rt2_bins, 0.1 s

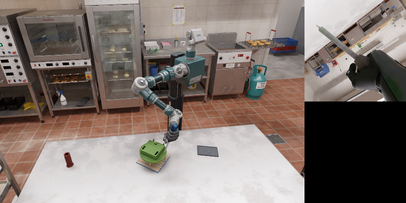R 419 -578 259, 7 -99 9, 94 4 -35, 0, tips 35 63 103, 20 36 70, 5 34 69, -9 31 65, -21 29 63. Base. Camera 1152 -1187 1069, -70 51 -50, 60 80 -2

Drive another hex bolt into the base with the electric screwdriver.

0 122 120 128 133 122 116 255 128 128 128 128 128 128 128 128 128 128 128 128 128 128 128 128 128 128
